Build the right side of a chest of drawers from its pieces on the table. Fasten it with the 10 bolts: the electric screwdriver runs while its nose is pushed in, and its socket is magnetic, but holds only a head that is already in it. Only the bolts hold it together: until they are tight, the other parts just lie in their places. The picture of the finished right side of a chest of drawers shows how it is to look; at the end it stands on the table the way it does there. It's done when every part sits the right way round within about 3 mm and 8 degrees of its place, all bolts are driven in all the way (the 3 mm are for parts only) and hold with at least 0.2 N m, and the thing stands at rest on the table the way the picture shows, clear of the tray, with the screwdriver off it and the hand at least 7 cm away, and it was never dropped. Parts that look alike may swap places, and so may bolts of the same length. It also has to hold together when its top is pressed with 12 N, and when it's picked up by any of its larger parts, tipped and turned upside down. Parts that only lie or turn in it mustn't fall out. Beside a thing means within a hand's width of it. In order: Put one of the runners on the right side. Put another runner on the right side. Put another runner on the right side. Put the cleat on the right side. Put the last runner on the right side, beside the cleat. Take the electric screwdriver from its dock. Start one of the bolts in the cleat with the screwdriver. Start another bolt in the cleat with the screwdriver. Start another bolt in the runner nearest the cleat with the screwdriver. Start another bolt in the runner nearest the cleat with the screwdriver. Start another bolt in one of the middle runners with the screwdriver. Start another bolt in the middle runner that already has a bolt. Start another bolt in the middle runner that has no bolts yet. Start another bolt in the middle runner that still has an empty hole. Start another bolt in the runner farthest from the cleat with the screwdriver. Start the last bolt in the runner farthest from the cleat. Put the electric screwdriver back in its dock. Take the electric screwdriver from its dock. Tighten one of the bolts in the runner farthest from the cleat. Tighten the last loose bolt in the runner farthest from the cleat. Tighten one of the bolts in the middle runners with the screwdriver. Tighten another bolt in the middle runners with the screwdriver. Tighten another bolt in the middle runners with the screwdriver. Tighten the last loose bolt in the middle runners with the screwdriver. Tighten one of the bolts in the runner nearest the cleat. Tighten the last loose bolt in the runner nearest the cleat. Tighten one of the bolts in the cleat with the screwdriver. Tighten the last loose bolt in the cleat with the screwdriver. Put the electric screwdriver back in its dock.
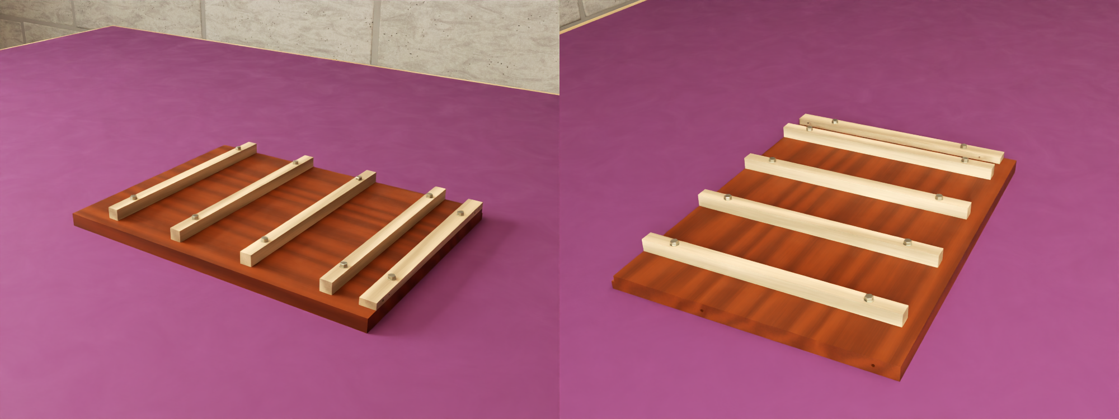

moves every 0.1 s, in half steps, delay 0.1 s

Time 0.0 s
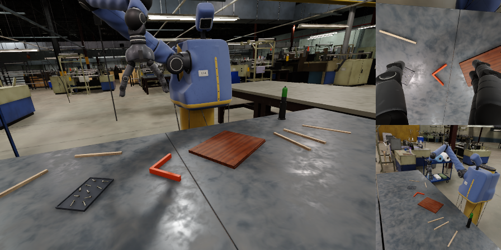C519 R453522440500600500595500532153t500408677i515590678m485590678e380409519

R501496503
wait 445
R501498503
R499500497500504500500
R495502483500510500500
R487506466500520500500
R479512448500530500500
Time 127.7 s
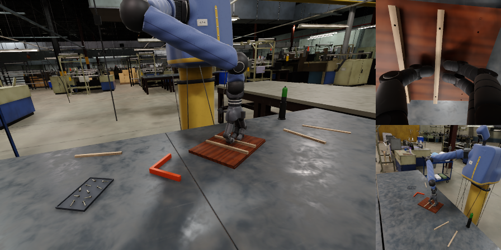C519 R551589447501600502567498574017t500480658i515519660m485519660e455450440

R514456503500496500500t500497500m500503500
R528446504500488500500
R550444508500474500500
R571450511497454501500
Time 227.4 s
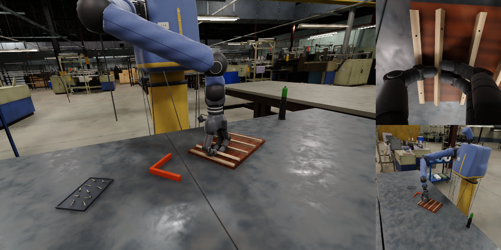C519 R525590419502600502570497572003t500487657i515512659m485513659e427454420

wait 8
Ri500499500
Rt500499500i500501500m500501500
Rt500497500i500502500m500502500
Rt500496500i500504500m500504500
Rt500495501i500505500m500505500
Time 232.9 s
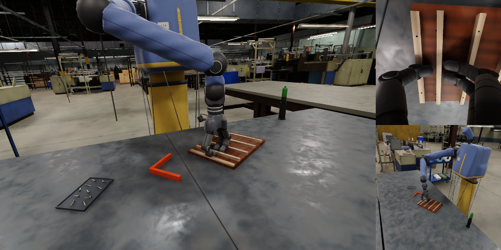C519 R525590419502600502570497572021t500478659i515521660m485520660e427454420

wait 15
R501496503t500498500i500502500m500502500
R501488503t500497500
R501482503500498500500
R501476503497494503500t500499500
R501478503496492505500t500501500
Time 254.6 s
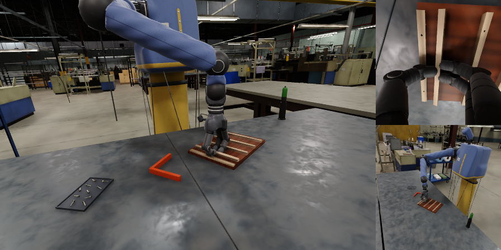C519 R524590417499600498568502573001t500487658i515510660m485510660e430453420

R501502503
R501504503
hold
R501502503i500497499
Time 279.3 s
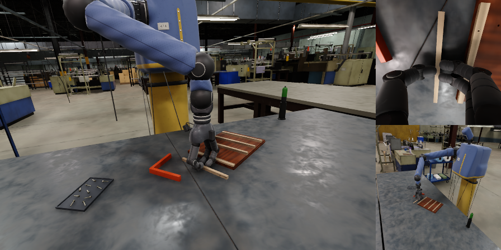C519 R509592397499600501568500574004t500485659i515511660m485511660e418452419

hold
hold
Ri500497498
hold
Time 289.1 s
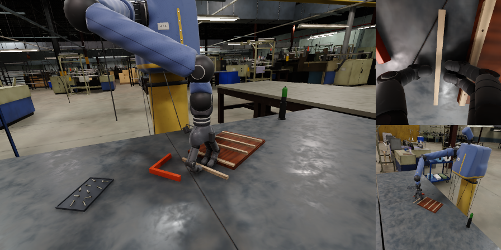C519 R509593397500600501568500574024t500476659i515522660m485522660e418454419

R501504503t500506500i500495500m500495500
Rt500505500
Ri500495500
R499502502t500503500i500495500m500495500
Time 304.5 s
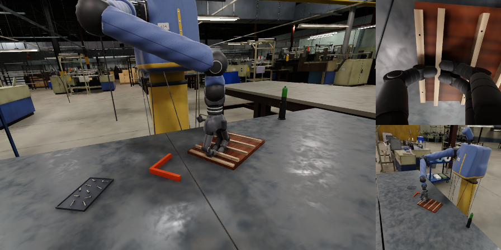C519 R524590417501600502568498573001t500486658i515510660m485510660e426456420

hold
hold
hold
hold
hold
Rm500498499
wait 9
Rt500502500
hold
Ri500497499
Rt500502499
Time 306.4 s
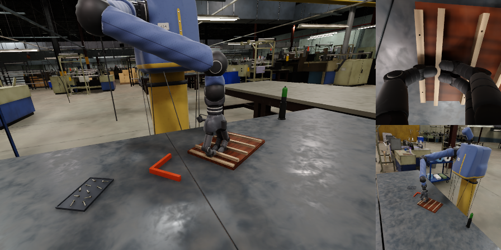C519 R524590417501600502568498573001t500486658i515510660m485510660e426456420

hold
Rm500497499
R502498501
R501500503498498499500
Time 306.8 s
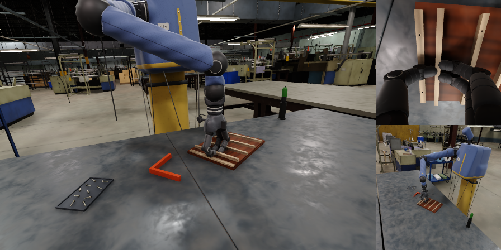C519 R524590417501600502568498573001t500486658i515509660m485510660e426456420

R501502503m500498499
R499504502
R499504502
Rt500503499
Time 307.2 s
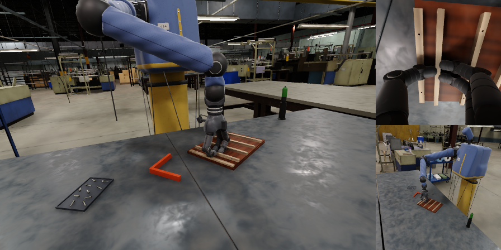C519 R524590417501600501567498574003t500486658i515511660m485512660e426456420

R500498500
hold
hold
hold
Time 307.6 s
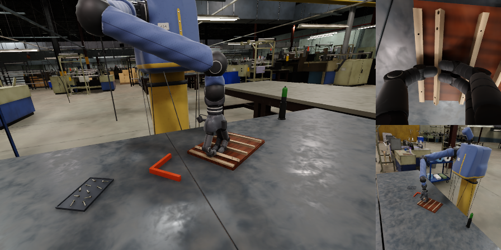C519 R524590417501600501568498574001t500487658i515510660m485510660e426456420

hold
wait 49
Rt500501500i500499500m500499500
R499502502t500499500i500501500m500501500
Rt500498500i500502500m500502500
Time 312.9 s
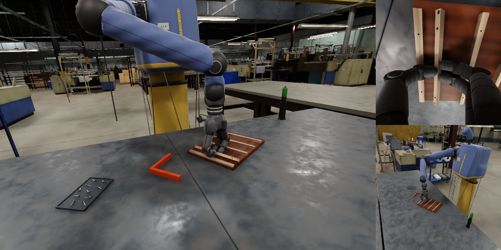C519 R524590417501600501568498574000t500487658i515509660m485510660e426456420

Rt500497500i500503500m500503500
Rt500495500i500504500m500504500
Rt500494500i500508500m500507500
Rt500496501
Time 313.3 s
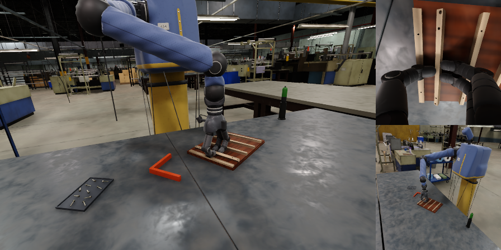C519 R524590417501600501568498574010t500482657i515515659m485515659e426456420

R501498503i500504501m500504501
Rt500498502
hold
R501496503
R501496503
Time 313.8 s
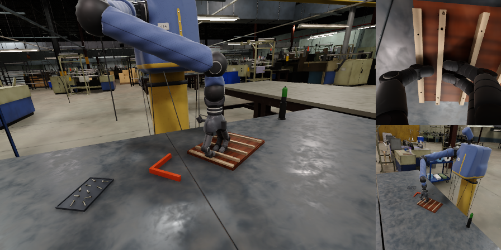C519 R524590417501600501568498574017t500480659i515519660m485519660e426456420

R501494503
R499492502
hold
hold
hold
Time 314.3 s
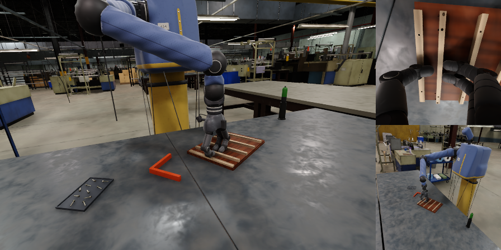C519 R524589417501600501568498574017t500479659i515519660m485519660e426456420

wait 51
Rt500498500i500502500m500502500
R501492503
R501486503
R501480503499498502500
R502482505499496504500
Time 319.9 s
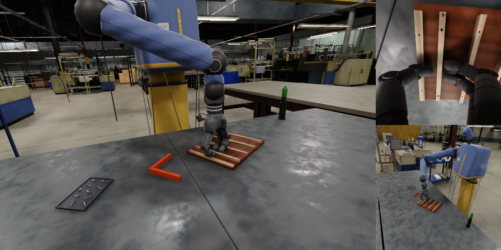C519 R524588417501600501568498574021t500478659i515520660m485521660e425455420

R502492505497496503500
R502506505
R501508503499500502500
hold
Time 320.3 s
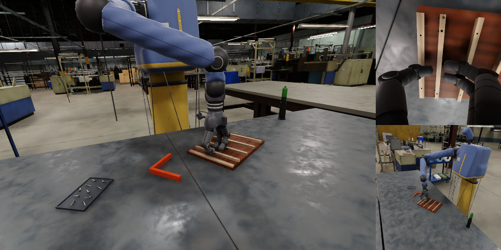C519 R524587418499600500566500575021t500477659i515521660m485521660e427455420

hold
hold
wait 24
R501500503
R504502501
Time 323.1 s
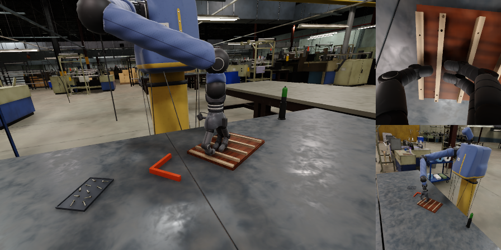C519 R524588418499600500566500575021t500477659i515521660m485521660e428455420

R504506501
R502506501
R500506500
R502502501
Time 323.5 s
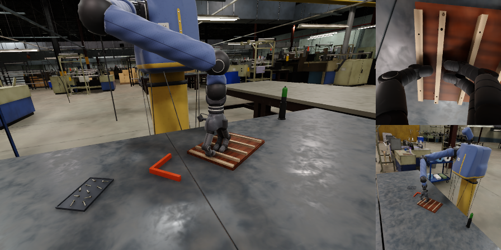C519 R524589417499600500566500575021t500477659i515521660m485521660e428456420

R501502503
R501498503
hold
hold
hold
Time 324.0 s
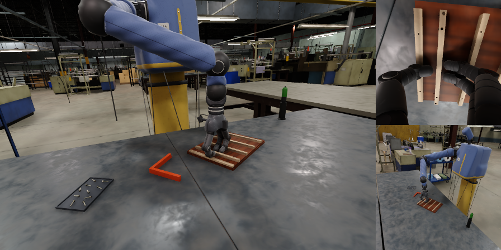C519 R524590417499600500566500575021t500478659i515521660m485521660e428456420

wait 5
R503500503t500506500i500495500m500495500
hold
Ri500495500m500495500
Rt500504500i500495500m500495500
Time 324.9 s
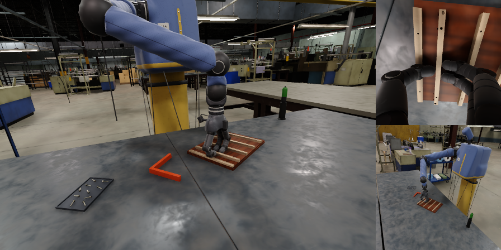C519 R525590418499600500566501575011t500483659i515516660m485516660e428456420

Ri500495500m500495500
Rt500500499i500495500m500495500
Ri500499499m500499499
R500498500t500502498i500499498m500499498
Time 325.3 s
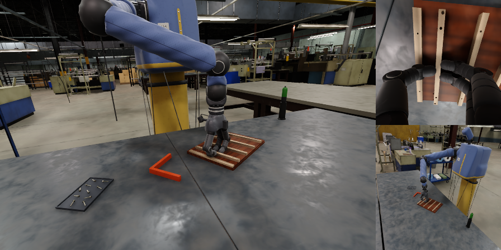C519 R525590418499600500566500575008t500483659i515513661m485513661e429456420

Rt500503498
Rt500504498i500498499m500498499
Rt500503499
Ri500497499
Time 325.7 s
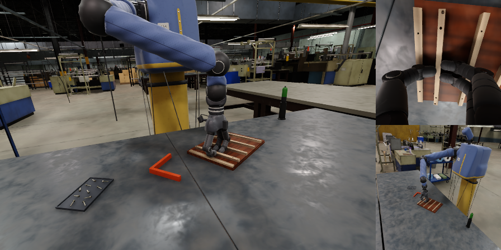C519 R525590417499600500566500575007t500485658i515514660m485514660e428456420

Rm500497499
hold
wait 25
R501496503
R501494503
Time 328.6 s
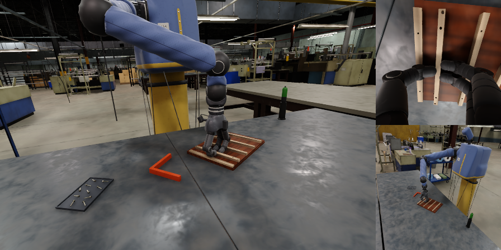C519 R525590417499600500566500575007t500484658i515513660m485513660e428456420

R501492503
R501488503
R501482503
R498472499t500502499
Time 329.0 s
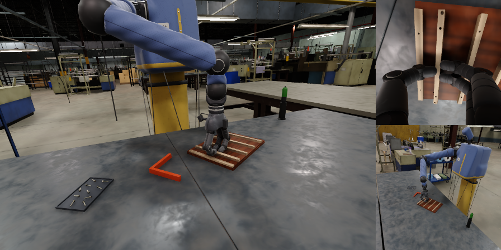C519 R525588417499600500566500575005t500485658i515512660m485512660e428455420

R496456494i500498499
R489450477
R480456448m500498499
R474474425
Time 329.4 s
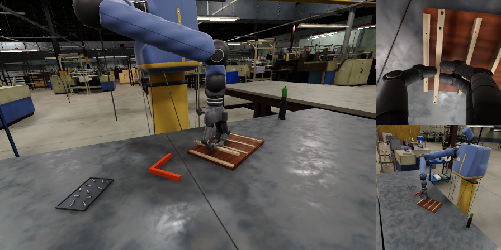C519 R522579412499600500566501575005t500485658i515512660m485512660e424449419

R471490415
R471504415e492494497
R473516422
R478526439
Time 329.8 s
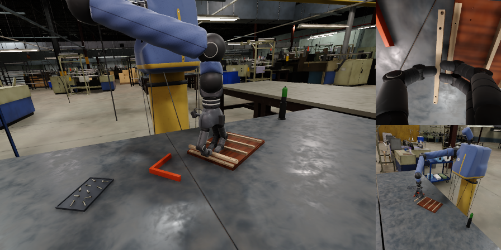C519 R517579396499600501566500575005t500485658i515512660m485512660e422448418

R481534459
R487538476
R495536490
R501528498
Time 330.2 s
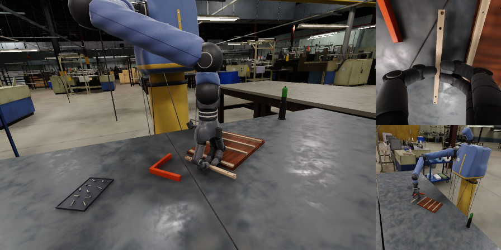C519 R513588387499600501566500575005t500485658i515512660m485512660e423452419

R501518503
R503508503
hold
R501498503
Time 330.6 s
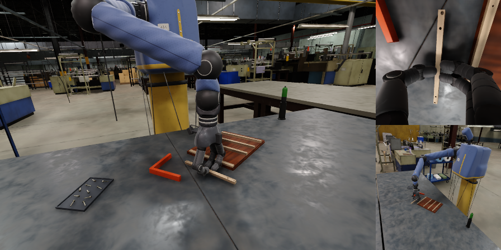C519 R514591387499600500566500575005t500485658i515512660m485512660e424454419

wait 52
R501500503
R501502503
R501502503
R501500503
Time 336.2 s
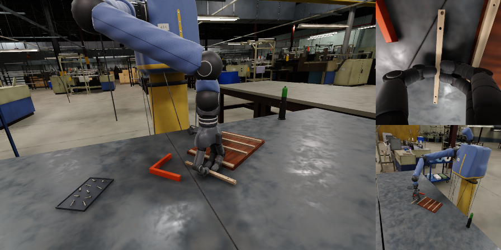C519 R514592387499600500566500575005t500485658i515512660m485512660e424455419

hold
hold
R501498504
R501500504
hold
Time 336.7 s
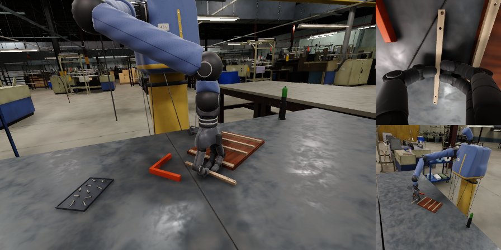C519 R514592388499600500566500575005t500485658i515512660m485512660e424455419

hold
hold
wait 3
Rt500501500i500499500m500499500
Rt500499500i500501500m500501500
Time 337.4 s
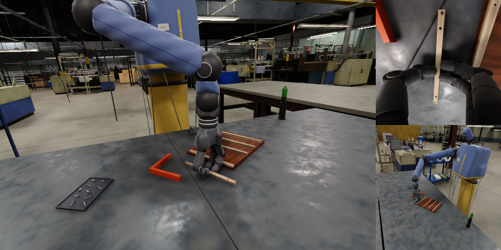C519 R514592388499600500566500575005t500485658i515512660m485512660e424455419

Rt500497500i500503500m500503500
Rt500496500i500504500m500504500
Rt500492500i500508500m500508500
Ri500508500m500508500
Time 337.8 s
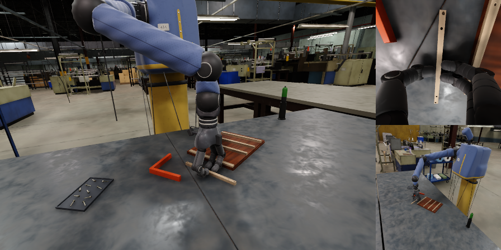C519 R514592388499600500566500575013t500481658i515516660m485516660e424455419

hold
hold
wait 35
R501494503
R501488503e504492499
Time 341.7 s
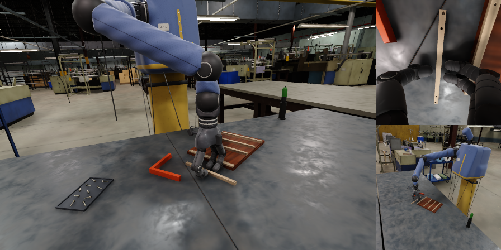C519 R514592388499600500566500575024t500476658i515522660m485522660e424455419

R501482503
R501478503
hold
R501496503
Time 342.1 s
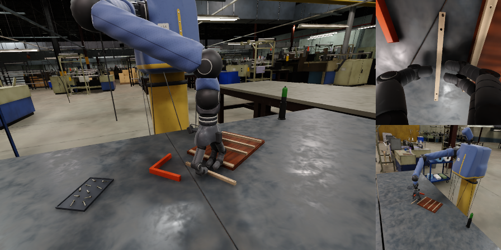C519 R514590388499600500566501575024t500476658i515522660m485522660e424453419

R501506503
hold
hold
hold
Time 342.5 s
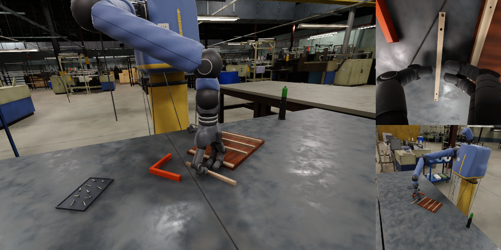C519 R514590388499600500566500575024t500476658i515522660m485522660e424453419

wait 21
R501500503
R503502503
R501506503
R501506503
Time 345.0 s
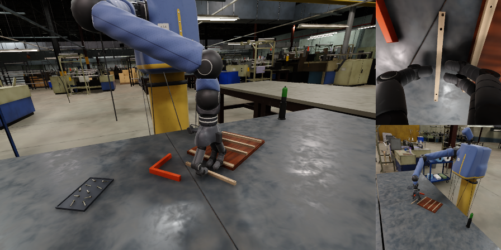C519 R514591388499600500566500575024t500476658i515522660m485522660e424453419

R501506503
R501504503
R499504502
R501502503
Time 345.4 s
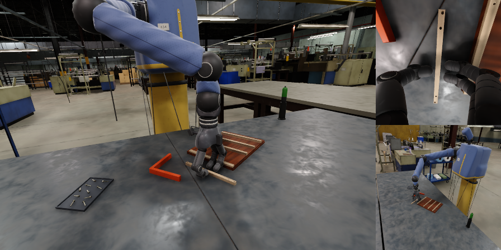C519 R514593388499600500566500575024t500476658i515522660m485522660e425455419

R501502503
R501502503
hold
R501500503
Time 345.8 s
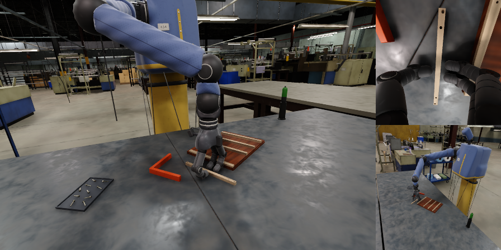C519 R514594388499600500566500575024t500476658i515522660m485522660e425455420

R499500502t500500501m500500501
R501496503
hold
R501498503
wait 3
Rm500501500
R499500502
R499504504t500502499i500499500m500499500
Rt500505500i500496501m500495501
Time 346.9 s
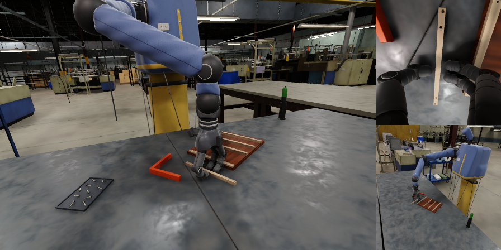C519 R514594388499600500566500575023t500477658i515522660m485522660e425455420

R501504504m500496500
R499504502500500500500i500496501m500496501
Rt500503500i500495500m500495500
Ri500495500
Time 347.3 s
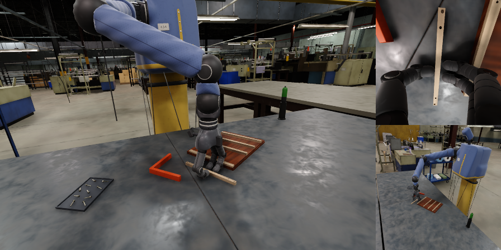C519 R514594388500600500566500575015t500481658i515518660m485518660e425456420

Rt500503500i500496500m500496500
Rt500499500i500500501m500500501
Rt500505497i500496498m500496498
Rt500510494i500491496m500492496
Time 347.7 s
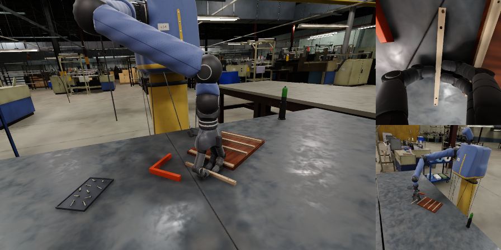C519 R514594388500600500566500575009t500483657i515514659m485515659e424456420

Rt500512493i500490495m500490495
Rt500510495
Rt500509496i500492497m500492497
hold
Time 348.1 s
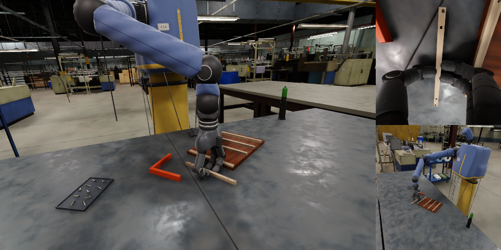C519 R514594388500600500566500575005t500485657i515513658m485513658e425456420

Rt500508497i500493498m500493498
Rt500507497m500494498
Rt500506497i500494498
Rt500505497i500495498m500495498
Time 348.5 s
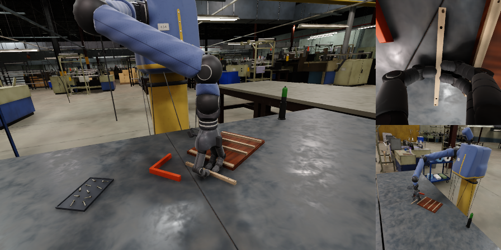C519 R514594388500600500566500575006t500485657i515513659m485513659e425456420

hold
Rt500505498m500496499
hold
Rt500504498i500496499
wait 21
Rt500503499i500497499m500497499
R501500503t500502499
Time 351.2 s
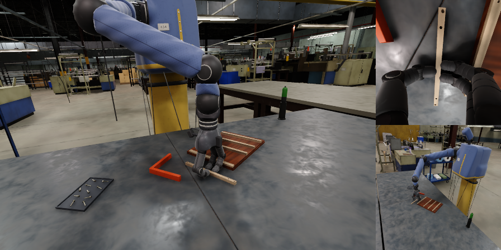C519 R514594388500600500566500575006t500485657i515513659m485513659e424456420

R501498504t500502500m500498500
R499496504i500498500
R499492504t500502500
R501484503m500498499
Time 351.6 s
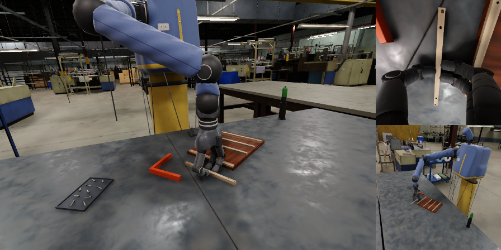C519 R514594388499600500566500575007t500484658i515514660m485514660e424455420

R503472503t500503499i500497499m500497499
R503456510
R507446522
R516444544500502500500
